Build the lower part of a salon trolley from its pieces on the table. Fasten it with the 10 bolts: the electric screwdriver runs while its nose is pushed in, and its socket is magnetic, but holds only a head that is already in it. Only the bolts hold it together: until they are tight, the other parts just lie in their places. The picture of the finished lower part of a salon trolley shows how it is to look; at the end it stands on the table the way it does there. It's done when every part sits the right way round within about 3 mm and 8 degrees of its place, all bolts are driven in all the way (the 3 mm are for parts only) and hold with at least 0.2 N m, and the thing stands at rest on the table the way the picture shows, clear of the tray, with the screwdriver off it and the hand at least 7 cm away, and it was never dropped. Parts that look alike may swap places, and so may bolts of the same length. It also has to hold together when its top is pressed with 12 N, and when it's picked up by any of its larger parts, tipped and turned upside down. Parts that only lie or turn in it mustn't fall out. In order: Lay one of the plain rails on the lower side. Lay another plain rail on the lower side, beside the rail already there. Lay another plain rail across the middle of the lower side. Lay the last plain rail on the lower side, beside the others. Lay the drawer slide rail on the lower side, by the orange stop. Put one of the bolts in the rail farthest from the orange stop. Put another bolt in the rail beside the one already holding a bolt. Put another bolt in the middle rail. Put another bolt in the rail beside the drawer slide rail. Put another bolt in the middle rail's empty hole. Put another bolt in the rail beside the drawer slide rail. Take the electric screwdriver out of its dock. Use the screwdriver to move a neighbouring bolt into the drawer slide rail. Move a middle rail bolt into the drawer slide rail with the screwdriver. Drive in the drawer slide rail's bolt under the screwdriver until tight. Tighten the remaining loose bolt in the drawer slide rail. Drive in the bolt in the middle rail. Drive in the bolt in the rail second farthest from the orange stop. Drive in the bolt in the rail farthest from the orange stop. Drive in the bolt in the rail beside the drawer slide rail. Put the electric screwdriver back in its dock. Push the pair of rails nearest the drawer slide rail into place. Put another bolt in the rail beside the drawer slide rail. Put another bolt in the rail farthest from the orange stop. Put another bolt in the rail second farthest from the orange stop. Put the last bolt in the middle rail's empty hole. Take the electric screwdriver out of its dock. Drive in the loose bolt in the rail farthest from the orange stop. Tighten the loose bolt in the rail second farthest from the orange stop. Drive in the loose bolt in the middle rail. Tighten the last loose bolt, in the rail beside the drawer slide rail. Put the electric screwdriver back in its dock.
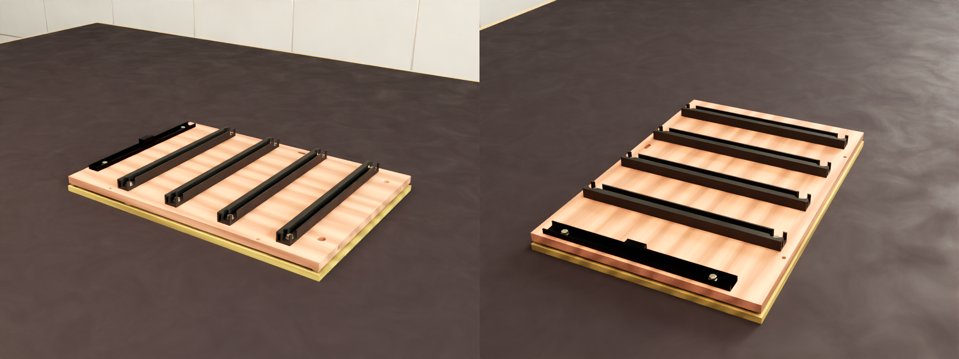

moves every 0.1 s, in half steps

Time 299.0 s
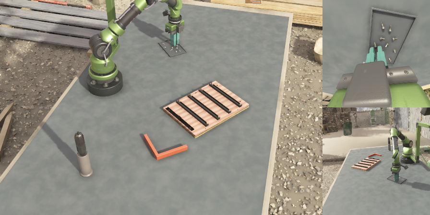C541 R512800718499600499428499430011e483699660

R500504500
hold
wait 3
R500500500500500500497
hold
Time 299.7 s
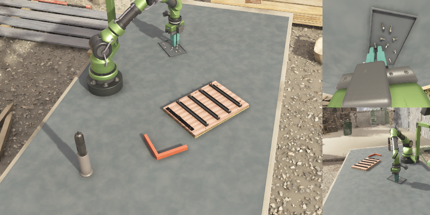C541 R512800718499600499428499430011e483700660

hold
hold
R500500500500500500497
hold
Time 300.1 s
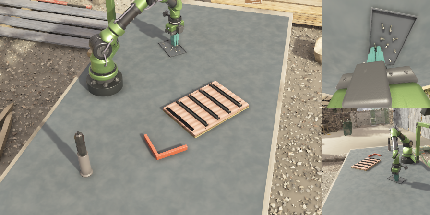C541 R512800718499600499428499430005e483700660

hold
R500500500500500500508
hold
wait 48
R500498500500500500504
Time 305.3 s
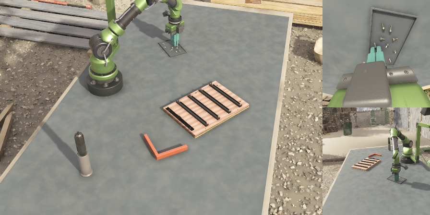C541 R512800718499600499428499430006e483700660

R499490498
R499480498
R502466493501498502500
R504452486503492501500
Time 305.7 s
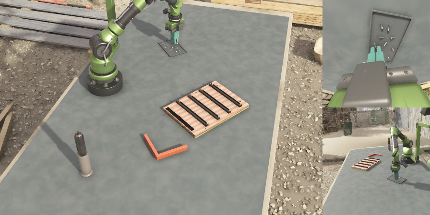C541 R512795717499600500429499429005e482697659

R508450466506480506500
R511456442510468512500
R517464419511458515500
R519470406510450518500e513496414
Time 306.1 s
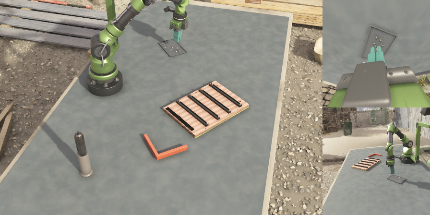C541 R514786706492600505445500416005e482692646

R520472402509444522500
R519474400507444523500
R519474400505444524500
R523476397503444524500
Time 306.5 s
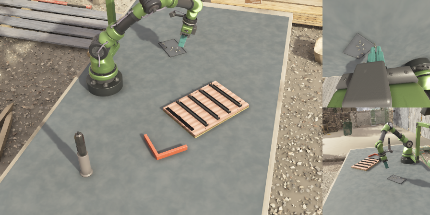C541 R519780683471596504488500401005e484693631

R524482396501444525500
R524488394497444524500
R523494392495442525500
R525496390493442523500
